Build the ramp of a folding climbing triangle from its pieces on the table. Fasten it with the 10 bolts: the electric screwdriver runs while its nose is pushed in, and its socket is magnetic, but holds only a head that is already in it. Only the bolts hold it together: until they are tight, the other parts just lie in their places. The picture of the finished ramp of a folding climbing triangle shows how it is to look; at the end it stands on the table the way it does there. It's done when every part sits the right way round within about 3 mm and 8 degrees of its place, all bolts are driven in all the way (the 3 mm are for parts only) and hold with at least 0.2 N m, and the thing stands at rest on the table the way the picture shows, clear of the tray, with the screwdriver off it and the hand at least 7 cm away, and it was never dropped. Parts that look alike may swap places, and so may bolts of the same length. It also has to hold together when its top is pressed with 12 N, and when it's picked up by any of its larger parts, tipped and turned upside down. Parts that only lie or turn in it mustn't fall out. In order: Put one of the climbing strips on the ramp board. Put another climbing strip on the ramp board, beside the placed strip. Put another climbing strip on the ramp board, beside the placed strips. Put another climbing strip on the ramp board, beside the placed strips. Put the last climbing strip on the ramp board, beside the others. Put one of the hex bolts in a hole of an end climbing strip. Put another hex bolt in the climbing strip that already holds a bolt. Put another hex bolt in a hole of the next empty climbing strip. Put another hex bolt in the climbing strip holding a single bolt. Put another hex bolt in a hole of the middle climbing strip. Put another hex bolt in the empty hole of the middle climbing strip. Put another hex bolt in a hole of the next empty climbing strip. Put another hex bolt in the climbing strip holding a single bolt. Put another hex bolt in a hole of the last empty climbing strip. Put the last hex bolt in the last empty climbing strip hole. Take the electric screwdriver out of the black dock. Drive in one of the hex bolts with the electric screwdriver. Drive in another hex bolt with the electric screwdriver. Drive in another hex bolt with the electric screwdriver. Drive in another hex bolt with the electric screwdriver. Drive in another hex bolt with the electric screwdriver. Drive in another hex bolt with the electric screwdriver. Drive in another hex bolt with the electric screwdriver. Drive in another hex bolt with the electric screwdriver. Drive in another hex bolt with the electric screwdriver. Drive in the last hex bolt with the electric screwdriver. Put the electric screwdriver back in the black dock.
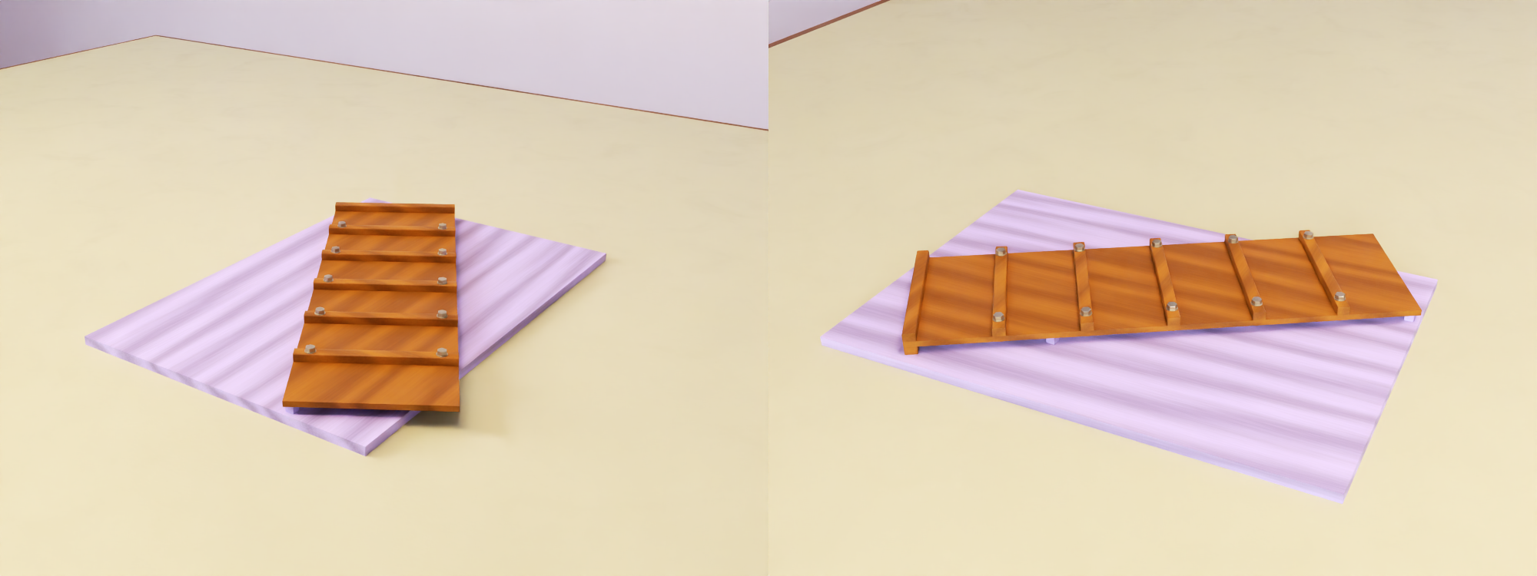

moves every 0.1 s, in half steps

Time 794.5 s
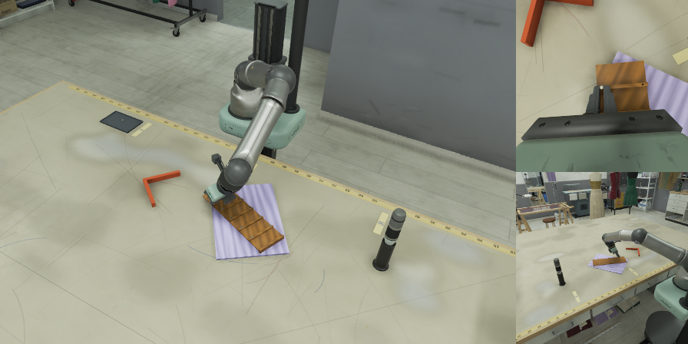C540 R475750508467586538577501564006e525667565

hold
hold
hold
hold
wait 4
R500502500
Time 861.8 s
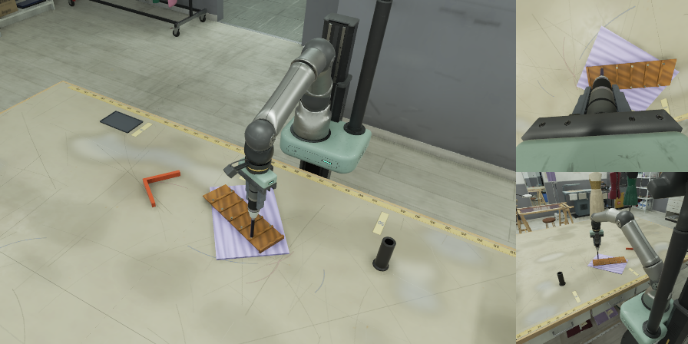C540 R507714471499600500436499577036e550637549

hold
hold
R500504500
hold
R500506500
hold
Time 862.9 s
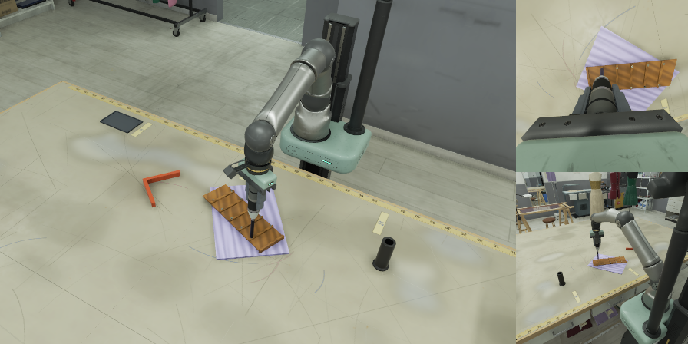C540 R507715470499600500436499577036e550638549

hold
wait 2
R502504500
hold
R500506500500500498500
hold
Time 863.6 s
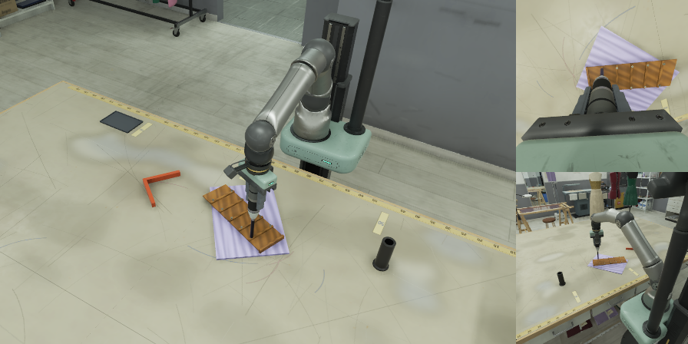C540 R507715470499600500436499577036e549638549

hold
hold
R500506498
hold
R502506500
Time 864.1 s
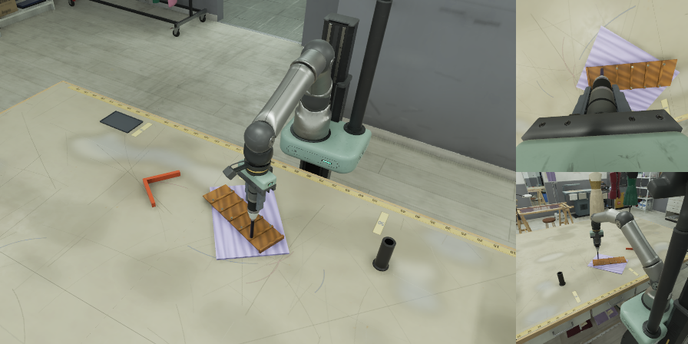C540 R507715470499600501436499577036e549638548

R502506500
hold
hold
hold
hold
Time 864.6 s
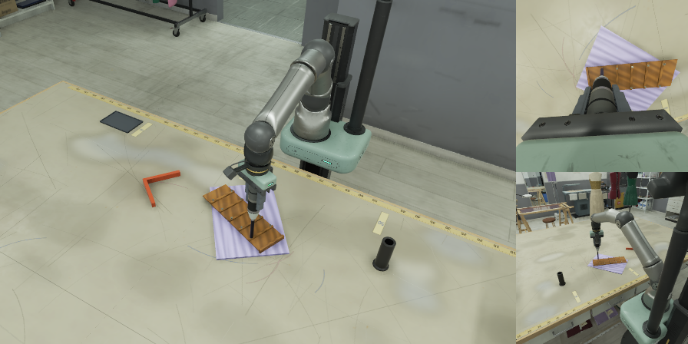C540 R507715470499600500436499577036e549638548

R502506498
R502508500
hold
hold
hold
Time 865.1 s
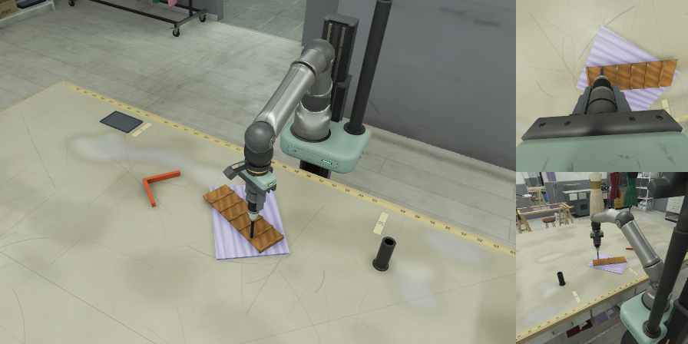C540 R507716470499600500436499577036e549638549

hold
hold
R500506498
hold
hold
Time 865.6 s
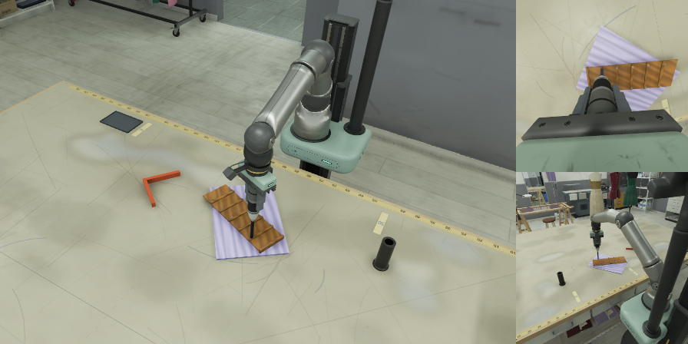C540 R507716470499600501436499577036e549638548

R502506500
hold
R502508500
hold
hold
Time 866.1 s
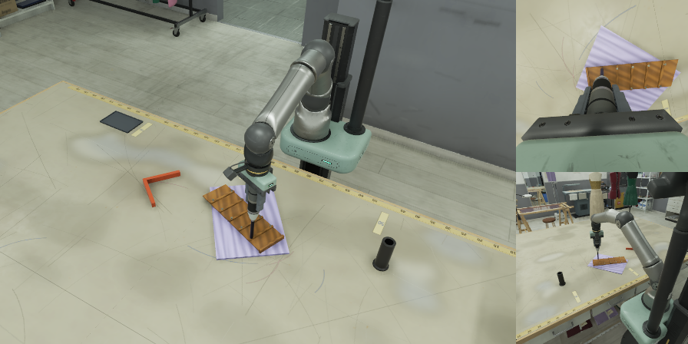C540 R507716470499600500436499577036e549638548

R500508500
hold
hold
hold
hold
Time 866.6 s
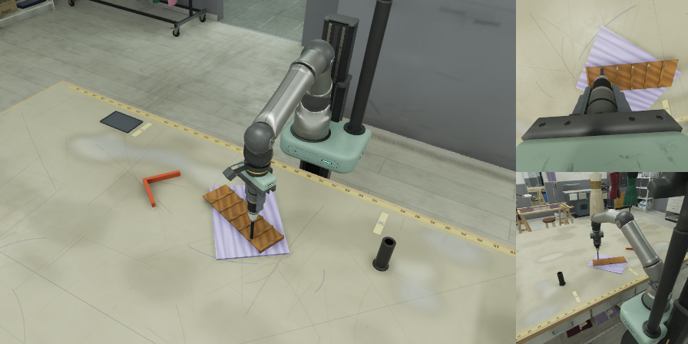C540 R507716470499600500436499577036e549638548

R502508500
hold
hold
hold
hold
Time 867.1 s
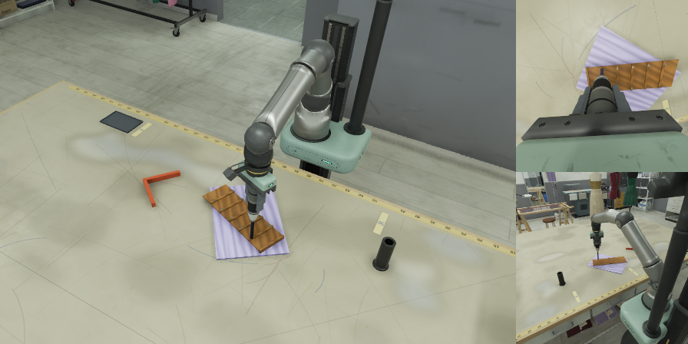C540 R507716470499600500436499577036e549638548

hold
hold
hold
hold
hold
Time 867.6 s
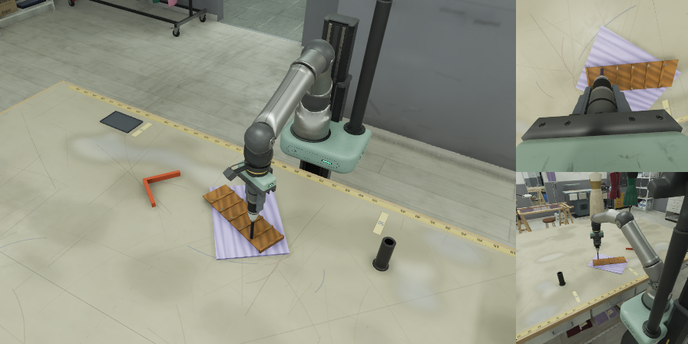C540 R507716470499600500436499577036e549638548

hold
hold
hold
hold
hold
hold
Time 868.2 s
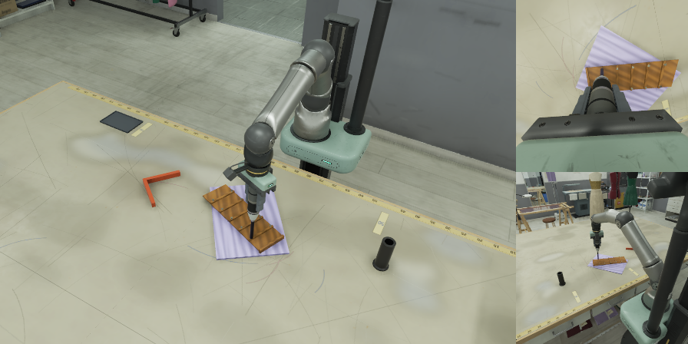C540 R507716470499600500436499577036e549638548

hold
hold
hold
hold
hold
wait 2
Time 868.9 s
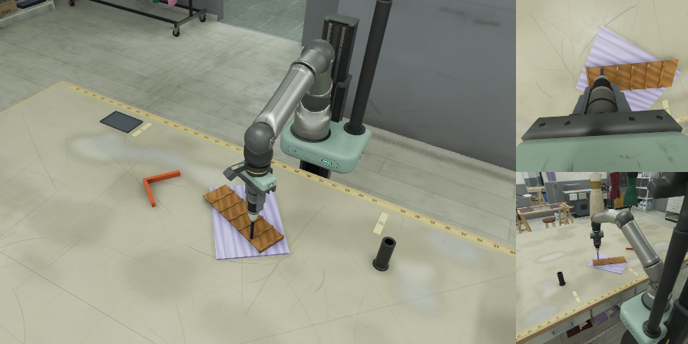C540 R507716470499600500436499577036e549638548

hold
hold
hold
hold
hold
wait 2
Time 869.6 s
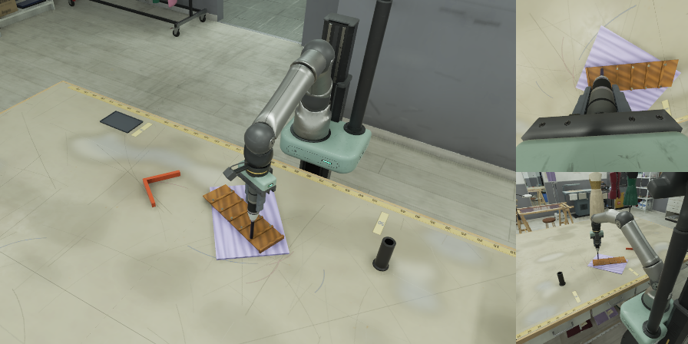C540 R507716470499600500436499577036e549638548

hold
hold
hold
hold
hold
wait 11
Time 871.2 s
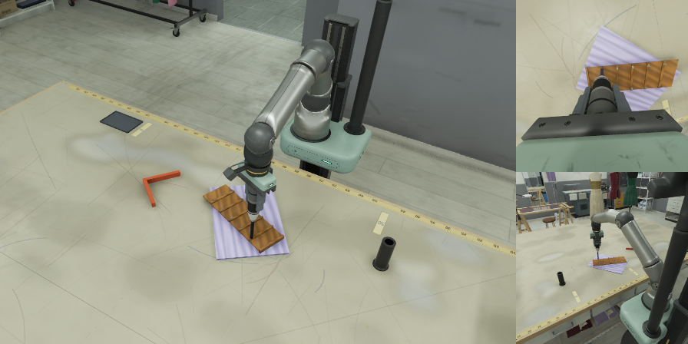C540 R507716470499600500436499577036e549638548

hold
hold
hold
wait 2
R502504500
R502500498
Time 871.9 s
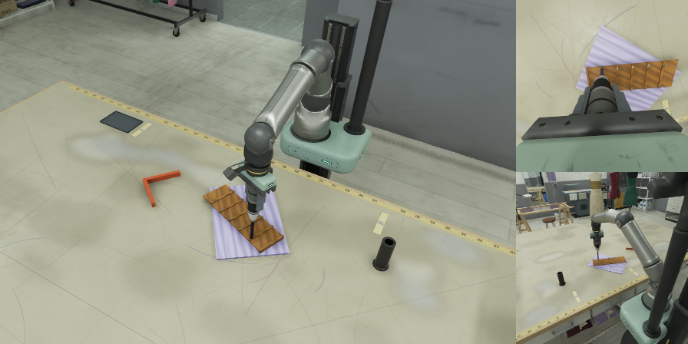C540 R507716470499600500436499577036e549638548

R498498502497500496500
R495500509493500493500
R490500515487500490500
R486502518484500486500
R481504522482500484500
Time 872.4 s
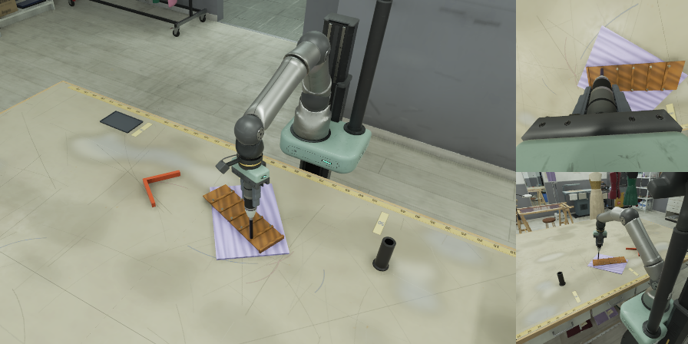C540 R504716474508599490436513576036e546634554

R483506522482500484500
R483506522482500484500
R483508520482500484500
R488508517486500486500
R490506513489500489500
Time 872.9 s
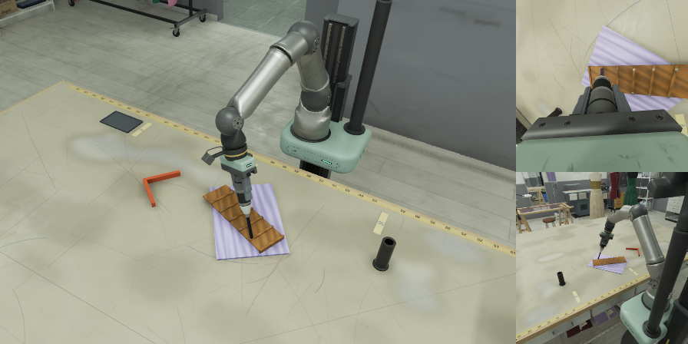C540 R499718480521594473440534572036e539630562

R493504507493500493500
R498500504
R502496500
R502494500
R500490500
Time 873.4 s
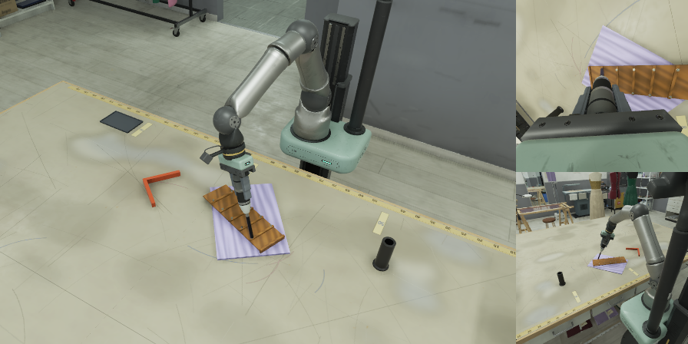C540 R499718481523593472440536572036e538630563

R498484500498500498500
R498480502500500500500
R498480500505500505500
R500484498515500512500
R505488495520500517500
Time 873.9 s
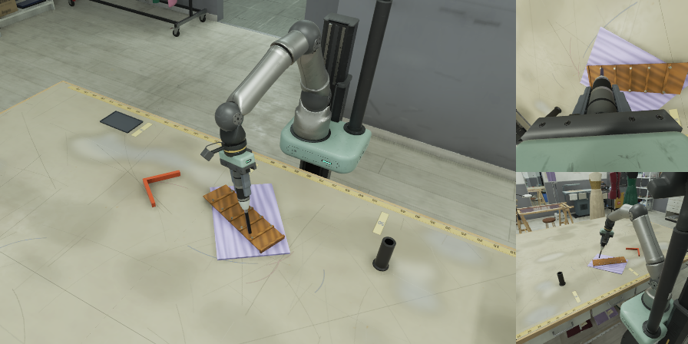C540 R499713480518596479439527574036e540630563

R507490491522500519500
R505492489524500519500
R505494489522500519500
R505498493518500514500
R502498496513500510500
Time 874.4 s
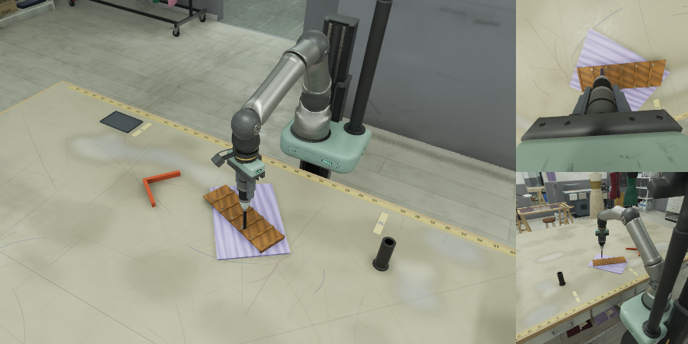C540 R500712478502600499436502577036e546634554

hold
hold
hold
hold
hold
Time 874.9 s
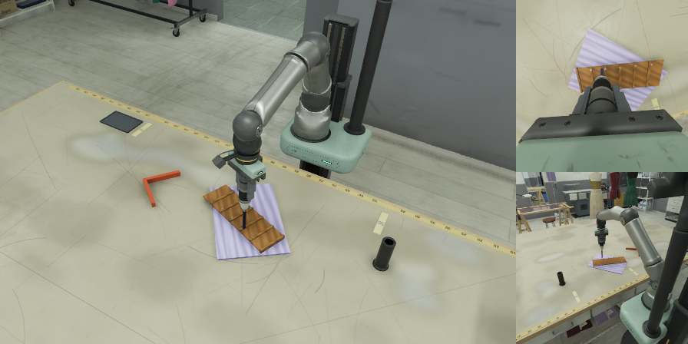C540 R500712478501600500436500577036e546634553

hold
hold
hold
hold
hold
